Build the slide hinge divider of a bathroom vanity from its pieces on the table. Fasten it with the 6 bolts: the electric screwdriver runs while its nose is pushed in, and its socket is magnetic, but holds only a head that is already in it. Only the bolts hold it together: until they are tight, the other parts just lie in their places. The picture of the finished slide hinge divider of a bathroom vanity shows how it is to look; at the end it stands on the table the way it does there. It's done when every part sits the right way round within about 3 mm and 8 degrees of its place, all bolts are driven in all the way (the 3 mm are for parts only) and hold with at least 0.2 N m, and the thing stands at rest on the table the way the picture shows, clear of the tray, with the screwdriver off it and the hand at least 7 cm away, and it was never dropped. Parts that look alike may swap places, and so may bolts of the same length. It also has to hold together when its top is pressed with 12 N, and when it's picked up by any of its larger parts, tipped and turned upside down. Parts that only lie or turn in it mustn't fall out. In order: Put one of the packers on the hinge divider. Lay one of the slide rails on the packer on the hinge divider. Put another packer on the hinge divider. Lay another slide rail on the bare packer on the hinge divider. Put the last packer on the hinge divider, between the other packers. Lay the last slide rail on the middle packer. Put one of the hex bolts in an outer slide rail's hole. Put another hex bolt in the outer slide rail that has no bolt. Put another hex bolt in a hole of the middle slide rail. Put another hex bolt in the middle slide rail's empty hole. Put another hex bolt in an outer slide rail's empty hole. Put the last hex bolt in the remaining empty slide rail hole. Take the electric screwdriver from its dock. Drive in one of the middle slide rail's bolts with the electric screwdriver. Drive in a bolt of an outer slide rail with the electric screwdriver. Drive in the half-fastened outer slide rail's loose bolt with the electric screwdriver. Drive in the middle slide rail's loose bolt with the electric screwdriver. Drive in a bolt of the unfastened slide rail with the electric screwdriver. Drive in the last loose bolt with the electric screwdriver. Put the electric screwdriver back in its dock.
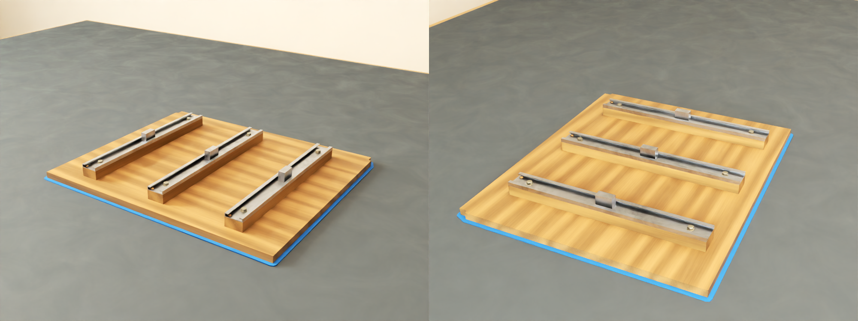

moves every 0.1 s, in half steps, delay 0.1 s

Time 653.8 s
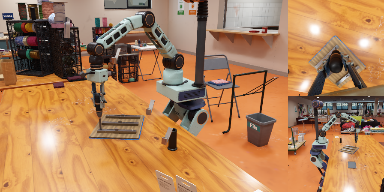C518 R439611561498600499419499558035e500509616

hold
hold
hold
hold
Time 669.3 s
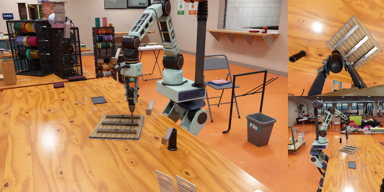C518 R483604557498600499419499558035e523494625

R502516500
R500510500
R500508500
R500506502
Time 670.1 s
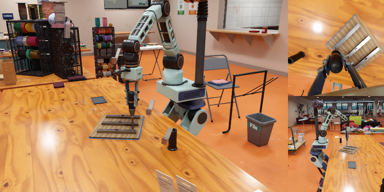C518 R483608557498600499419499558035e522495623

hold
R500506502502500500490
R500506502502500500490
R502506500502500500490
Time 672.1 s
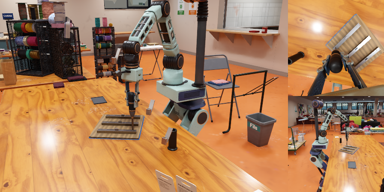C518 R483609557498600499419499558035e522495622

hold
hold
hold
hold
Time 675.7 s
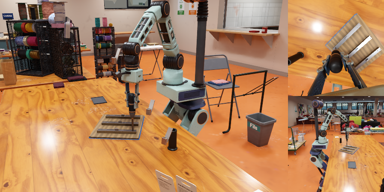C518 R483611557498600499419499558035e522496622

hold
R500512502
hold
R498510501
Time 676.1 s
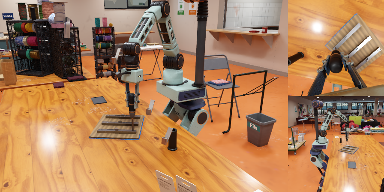C518 R483611557497600499419499558035e522496622

hold
hold
R500510502
hold
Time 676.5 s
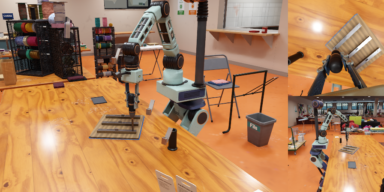C518 R483611557498600499418499557035e521496622

hold
hold
R500512502
hold
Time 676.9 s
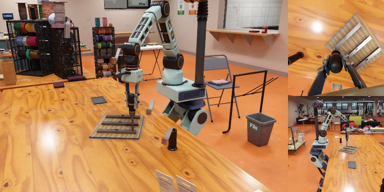C518 R483611557498600499418499558035e522496622

hold
hold
R500510502
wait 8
Re483504502
hold
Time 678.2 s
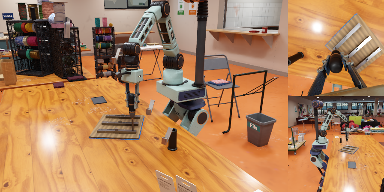C518 R483611557497600499419498558035e522496622

R498510501
hold
hold
hold
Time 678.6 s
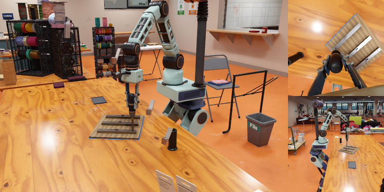C518 R483611557497600499419498558035e520496623

hold
hold
hold
hold
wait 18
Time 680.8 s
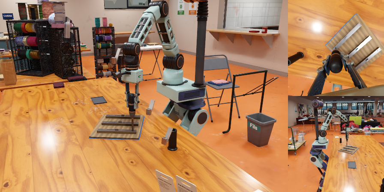C518 R483611557497600499419498558035e520496623

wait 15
R500508502
R500504502
R500496502
R500488502
R500480502
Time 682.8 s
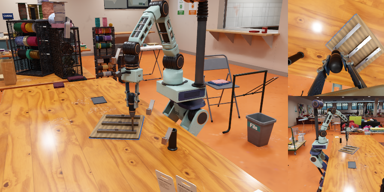C518 R483610557497600499419498558035e520496623

R500470502
R500466500500500500500
R502468499
R505468497
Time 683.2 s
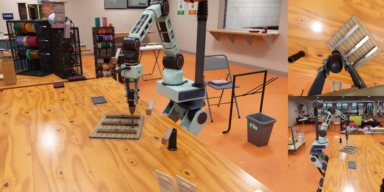C518 R483605557497600500419498558035e521495625

R512468493
R528468480
R545468466
R564468450
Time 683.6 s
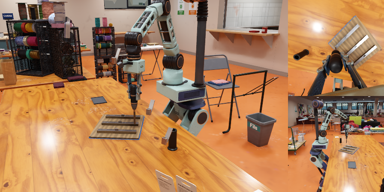C518 R487598554498600500419498558035e524493626

R578468443
R583468440
R585466438
R583466436
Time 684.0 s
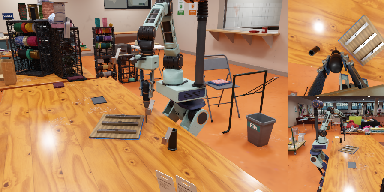C518 R504591541497600500419498558035e528494622

R583466438
R578470441
R574476442
R559488453
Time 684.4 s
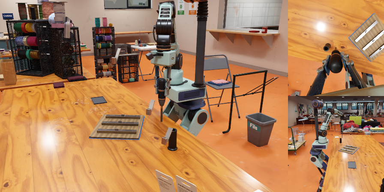C518 R521584528497600500419498558035e531497614

R548498462
R535504475
R523508483498500500500
R510508492
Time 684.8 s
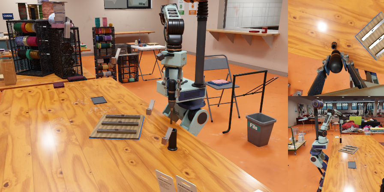C518 R531585520497600500419498558035e534501607

R503506497
R500502500
hold
hold
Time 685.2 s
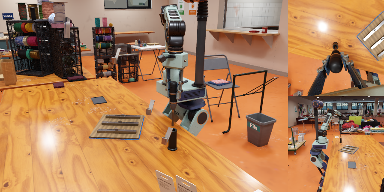C518 R532586519497600499419498558035e534502606

hold
hold
hold
hold
R500498500
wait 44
R500500500
R500504500
R500514500
R502526500498500500500
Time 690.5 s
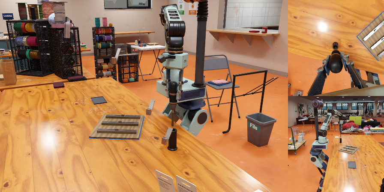C518 R532587519497600499419498558035e534502606

R502536500
R500542500
R500548500
R502550500
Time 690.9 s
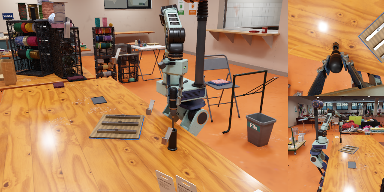C518 R532595519498600498419499558035e534503605

R502548500
R502548500
R500544500
R498538500
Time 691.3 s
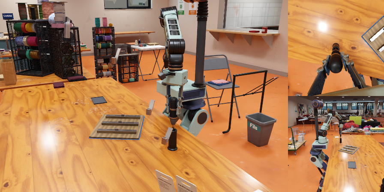C518 R532606519498600499419499558035e533505602

R498528500
R500520502
R500512502
R500506500
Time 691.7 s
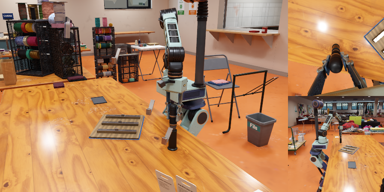C518 R532613519498600499419499558035e532507600

R502502500500500498500
hold
hold
hold
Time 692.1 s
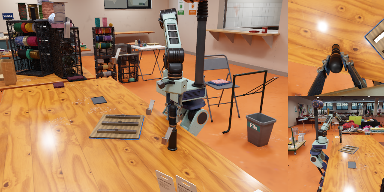C518 R532614519498600498419499558035e532507600

hold
R502504500500500500527
hold
hold
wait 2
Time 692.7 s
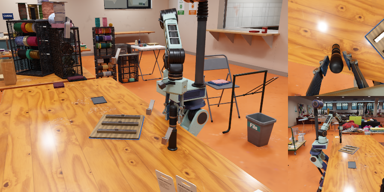C518 R532615519498600498419499558059e532507599

hold
R500498500
R500494500
R500488500
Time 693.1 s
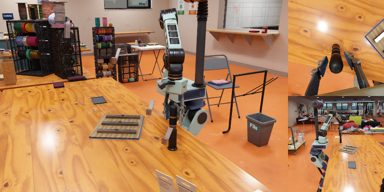C518 R532615519498600498419499558062e532507599

R500478502
R500468500
R500454500
R500442500
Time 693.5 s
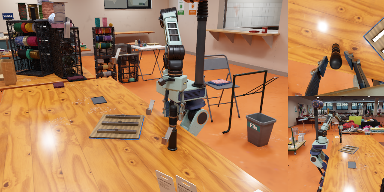C518 R532610519498600498419499558062e533506601

R500432500
R500430500
R498436500
R498446500
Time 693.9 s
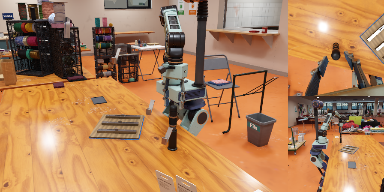C518 R532596519498600498419499558062e534503605

R499456498
R500464500
R500474500
R500484500
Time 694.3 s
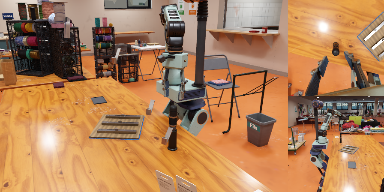C518 R532586519498600498419499558062e534501607

R500492500
hold
hold
hold
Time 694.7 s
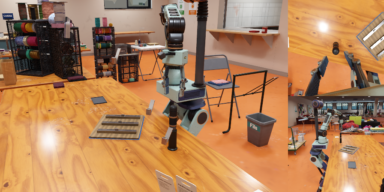C518 R532583519498600498419499558062e534501607

hold
hold
hold
hold
